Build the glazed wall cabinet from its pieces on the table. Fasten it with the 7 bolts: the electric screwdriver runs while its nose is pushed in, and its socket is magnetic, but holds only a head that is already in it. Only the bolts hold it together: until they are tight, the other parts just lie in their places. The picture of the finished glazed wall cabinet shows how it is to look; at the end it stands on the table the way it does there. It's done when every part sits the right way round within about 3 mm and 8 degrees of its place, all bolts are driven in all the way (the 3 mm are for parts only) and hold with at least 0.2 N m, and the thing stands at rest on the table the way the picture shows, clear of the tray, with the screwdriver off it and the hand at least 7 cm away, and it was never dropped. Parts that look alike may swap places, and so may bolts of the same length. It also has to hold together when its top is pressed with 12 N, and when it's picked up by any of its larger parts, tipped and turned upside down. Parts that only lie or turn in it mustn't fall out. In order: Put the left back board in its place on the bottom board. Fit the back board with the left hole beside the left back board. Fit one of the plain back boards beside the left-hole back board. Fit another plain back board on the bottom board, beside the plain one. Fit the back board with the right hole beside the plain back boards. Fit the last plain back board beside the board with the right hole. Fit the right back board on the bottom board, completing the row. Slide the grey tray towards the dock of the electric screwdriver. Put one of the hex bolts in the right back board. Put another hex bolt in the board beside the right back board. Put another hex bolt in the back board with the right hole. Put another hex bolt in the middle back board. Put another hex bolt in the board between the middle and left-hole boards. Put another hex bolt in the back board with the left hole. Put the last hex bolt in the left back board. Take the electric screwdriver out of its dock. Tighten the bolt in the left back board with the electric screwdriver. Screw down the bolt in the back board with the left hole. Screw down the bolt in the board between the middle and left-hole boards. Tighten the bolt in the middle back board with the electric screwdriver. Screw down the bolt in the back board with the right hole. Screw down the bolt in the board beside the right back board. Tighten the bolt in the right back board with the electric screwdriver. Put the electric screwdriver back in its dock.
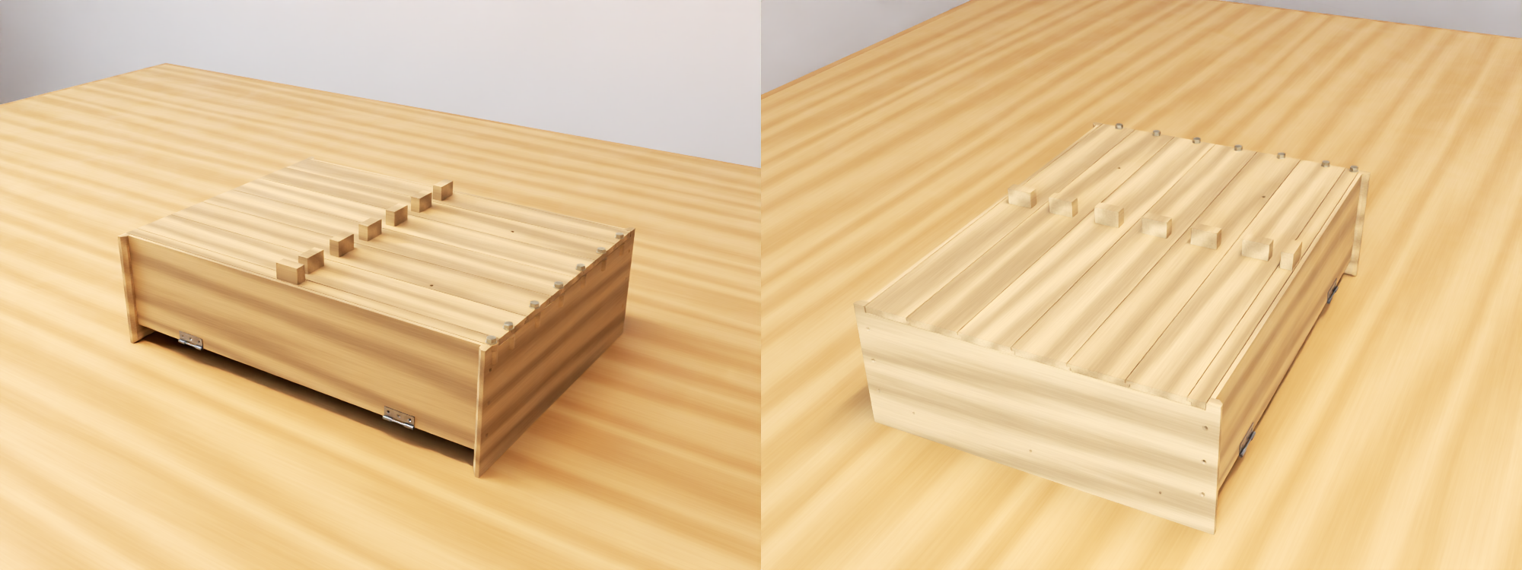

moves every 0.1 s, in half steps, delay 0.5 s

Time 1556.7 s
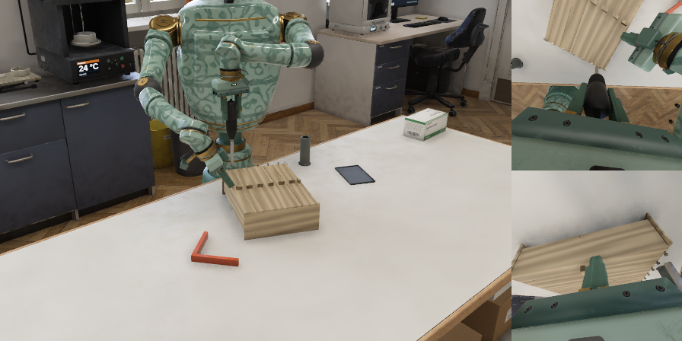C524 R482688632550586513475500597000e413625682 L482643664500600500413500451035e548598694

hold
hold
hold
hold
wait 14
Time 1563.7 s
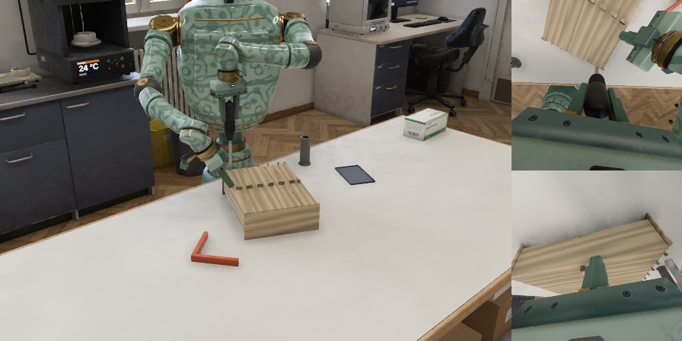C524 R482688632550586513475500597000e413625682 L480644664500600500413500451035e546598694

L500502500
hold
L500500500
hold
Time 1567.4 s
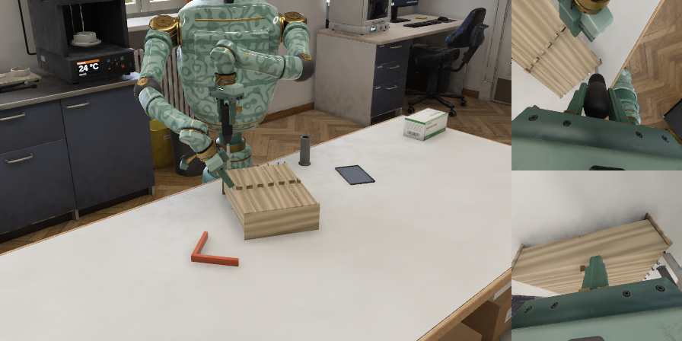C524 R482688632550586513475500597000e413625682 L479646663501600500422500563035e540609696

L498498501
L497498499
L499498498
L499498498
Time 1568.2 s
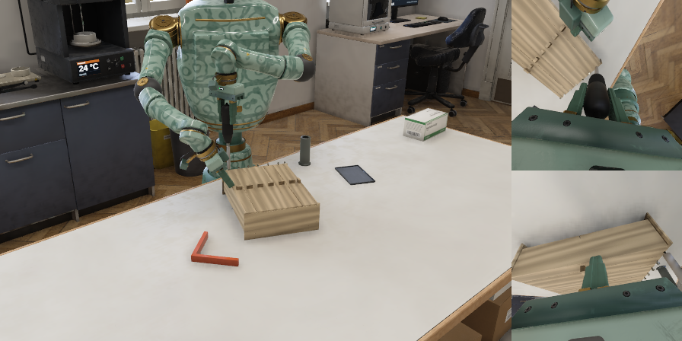C524 R482688632550586513475500597000e413625682 L479646663500600500422500563035e541609696

L501498502
hold
hold
L500498500
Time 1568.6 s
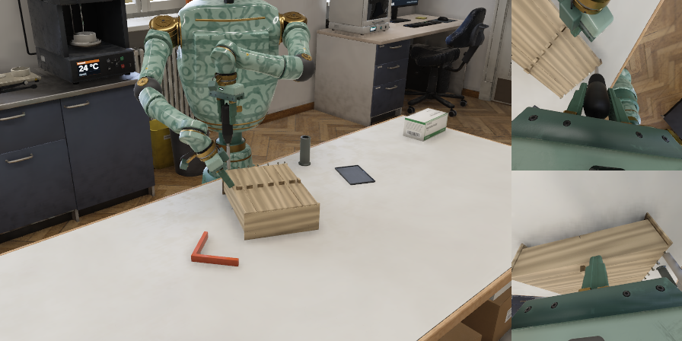C524 R482688632550586513475500597000e413625682 L479646663500600500422500563035e541609696

hold
hold
hold
hold
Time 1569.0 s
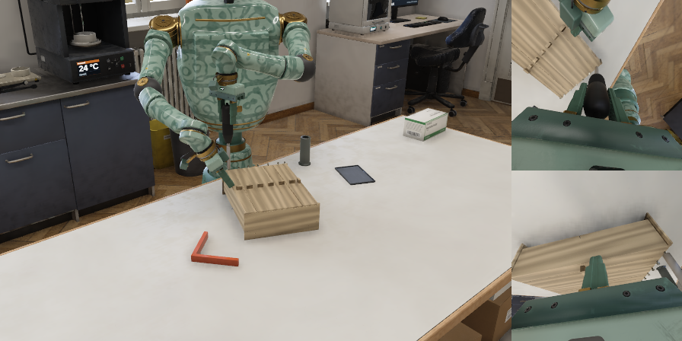C524 R482688632550586513475500597000e413625682 L479646663500600500422500563035e541610696

hold
hold
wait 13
L500502500
L500508500
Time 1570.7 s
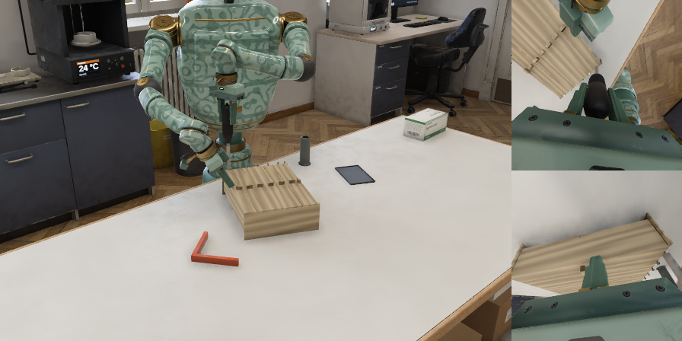C524 R482688632550586513475500597000e413625682 L479646663500600500422500563035e541609696

L500512500
L500512500
L500512500e497516506
hold
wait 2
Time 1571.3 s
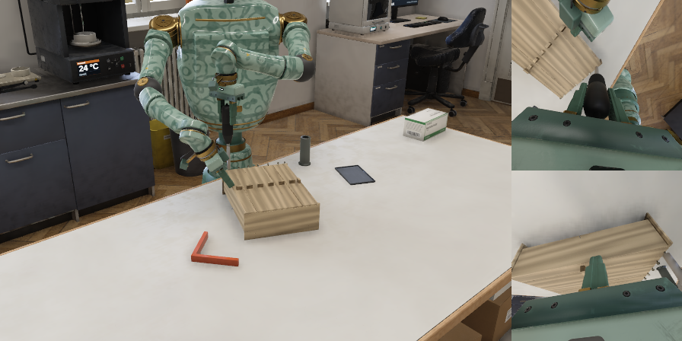C524 R482688632550586513475500597000e413625682 L479646663500600500422500563035e541610696

hold
hold
hold
hold
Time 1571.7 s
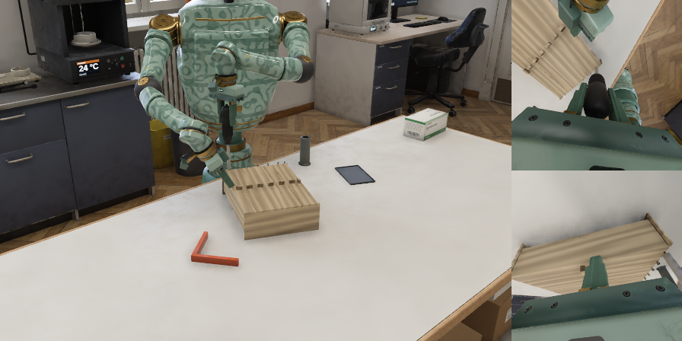C524 R482688632550586513475500597000e413625682 L479647663500600500422501563035e540611696

hold
hold
L502508499
hold
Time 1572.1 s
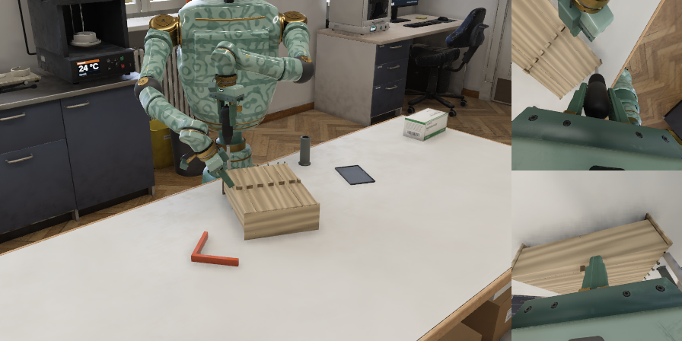C524 R482688632550586513475500597000e413625682 L479647663500600500422501563035e540611696

hold
L500508500
hold
hold
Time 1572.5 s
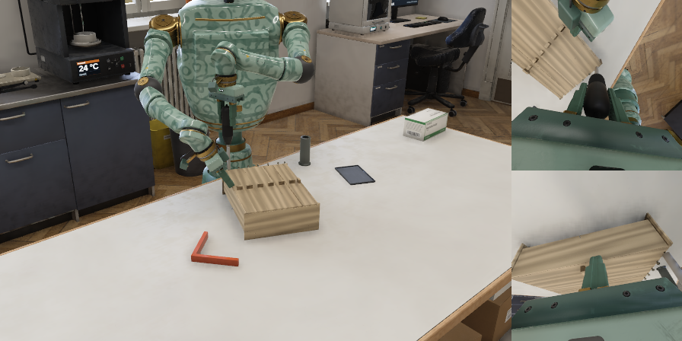C524 R482688632550586513475500597000e413625682 L479647663500600500422501563035e540611696

L502508499
hold
hold
hold
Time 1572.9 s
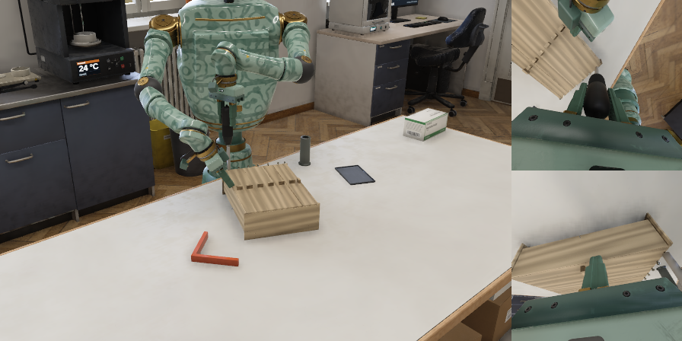C524 R482688632550586513475500597000e413625682 L479647663500600500422500563035e540611696

hold
L500508500
hold
hold
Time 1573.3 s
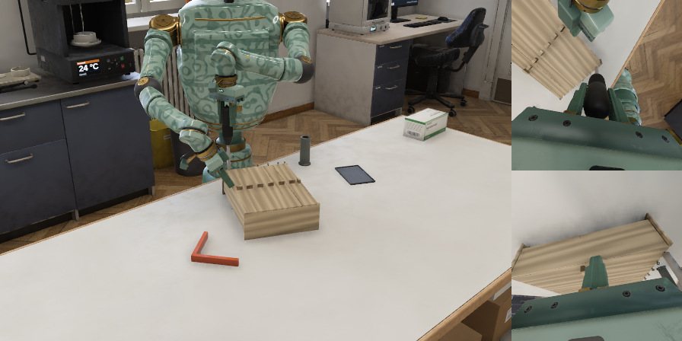C524 R482688632550586513475500597000e413625682 L479647663500600500422500563035e540611696

L502508499
hold
hold
hold
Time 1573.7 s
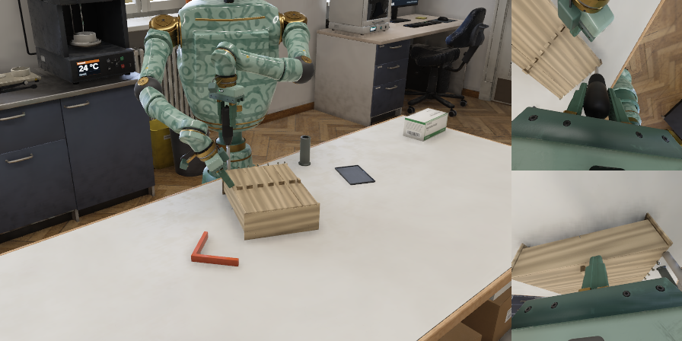C524 R482688632550586513475500597000e413625682 L479648663501600500422501563035e540611696

hold
hold
L502508499
hold
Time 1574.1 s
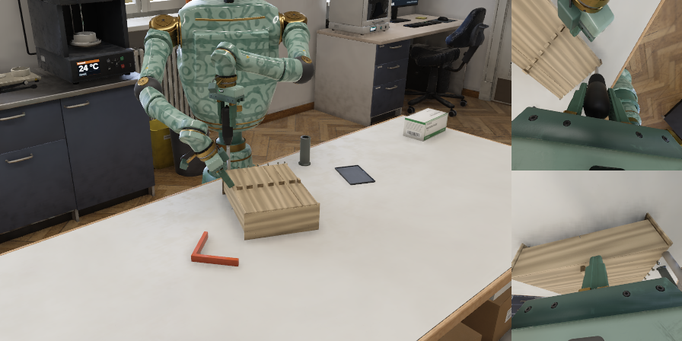C524 R482688632550586513475500597000e413625682 L479648663500600500422500563035e540611696

L500508500
hold
L503508501
L503508501
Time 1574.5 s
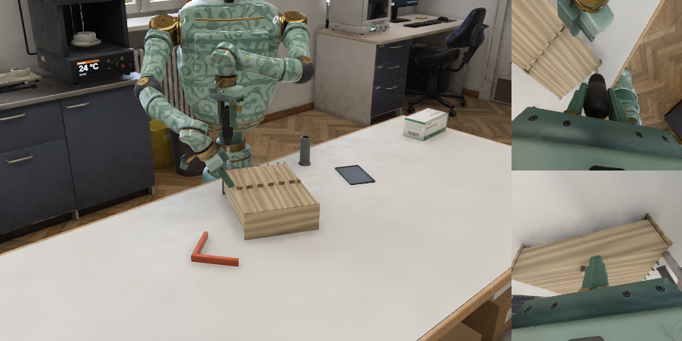C524 R482688632550586513475500597000e413625682 L479648663500600500422500563035e540612696

hold
hold
L500508500
hold
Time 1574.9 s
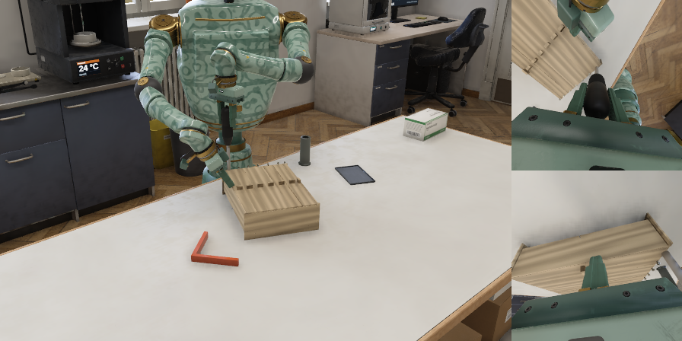C524 R482688632550586513475500597000e413625682 L479648663500600500422500563035e540612697

hold
hold
L502510499
hold
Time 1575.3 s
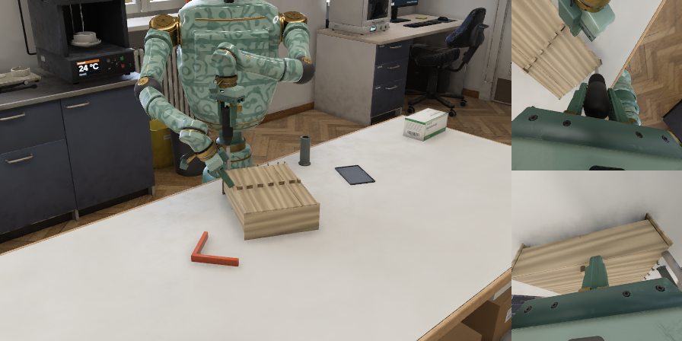C524 R482688632550586513475500597000e413625682 L479648663500600500422500563035e540612697

hold
hold
hold
hold
hold
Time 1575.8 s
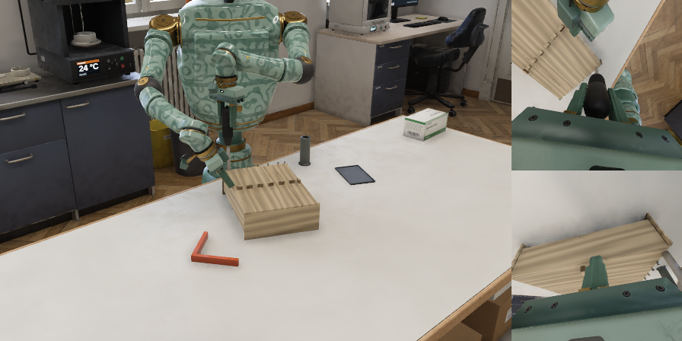C524 R482688632550586513475500597000e413625682 L479648663500600500422500563035e540612697

hold
hold
hold
hold
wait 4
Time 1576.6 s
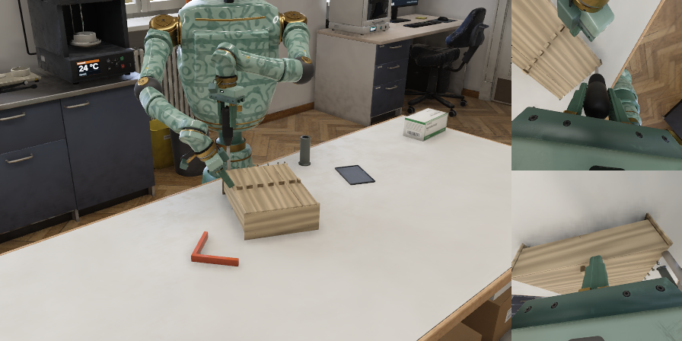C524 R482688632550586513475500597000e413625682 L479648663500600500422500563035e540612697

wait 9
L502506499
L502500499
L502494499
L503494501
hold
L500496500
hold
hold
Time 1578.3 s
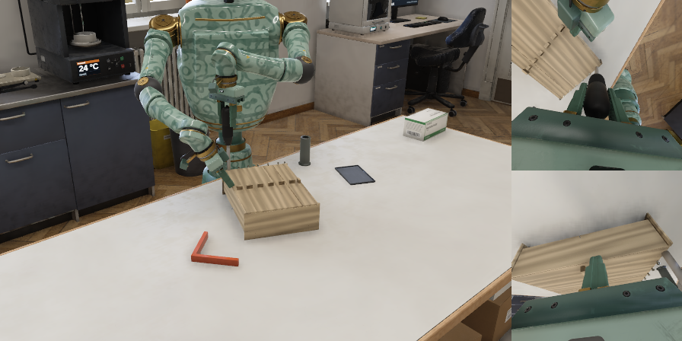C524 R482688632550586513475500597000e413625682 L479647663500600500422500563035e540611696

hold
hold
hold
hold
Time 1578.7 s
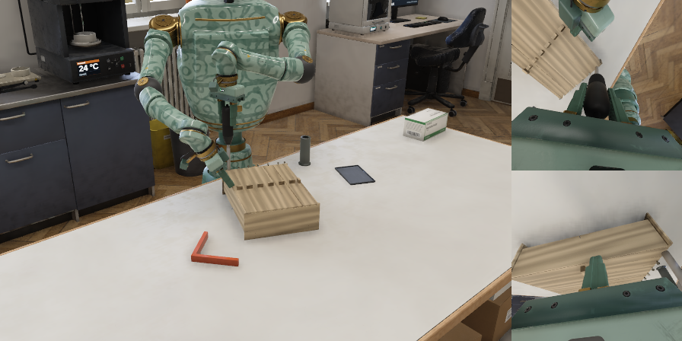C524 R482688632550586513475500597000e413625682 L479647663500600500422500563035e541611696

hold
hold
hold
hold
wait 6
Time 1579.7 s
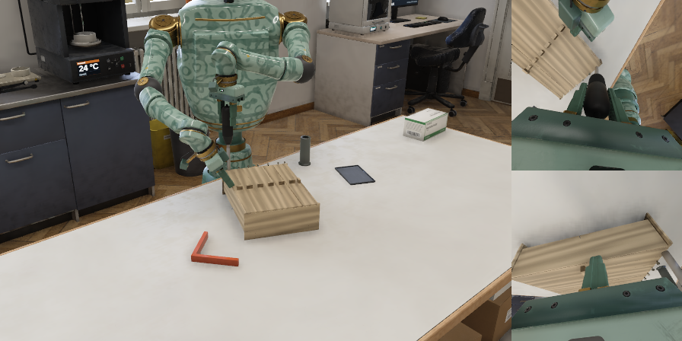C524 R482688632550586513475500597000e413625682 L479647663500600500422500563035e541611696

hold
hold
hold
hold
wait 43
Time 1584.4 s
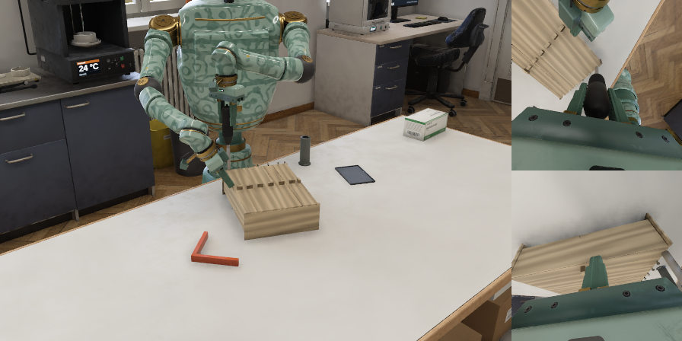C524 R482688632550586513475500597000e413625682 L479647663500600500422500563035e541611696

hold
hold
hold
hold
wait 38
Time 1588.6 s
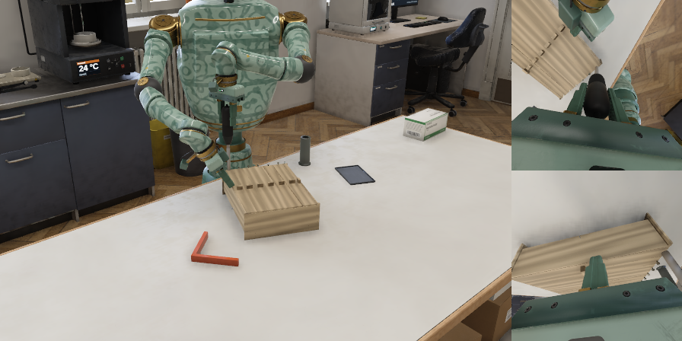C524 R482688632550586513475500597000e413625682 L479647663500600500422500563035e541611696

hold
hold
hold
hold
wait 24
